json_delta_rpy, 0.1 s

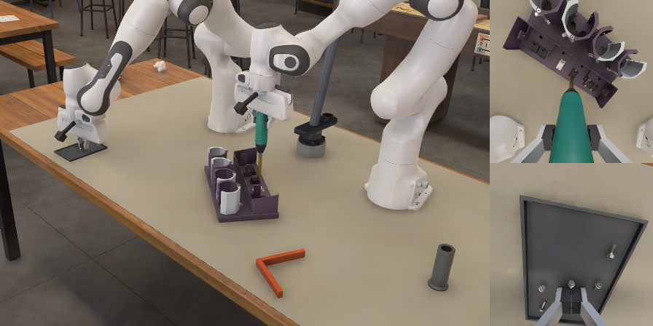R 567 -536 16, 0 0 -100, 21 -98 0, 2. L 315 44 221, 0 0 -100, 0 -100 0, 36. Camera 1479 1068 888, -65 -61 -46, -70 72 4

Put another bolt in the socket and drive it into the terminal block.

{"right": {"position": {"x": -0.1, "y": 0.0, "z": 3.4}, "grip": 0.00}, "left": {"grip": 0.33}}
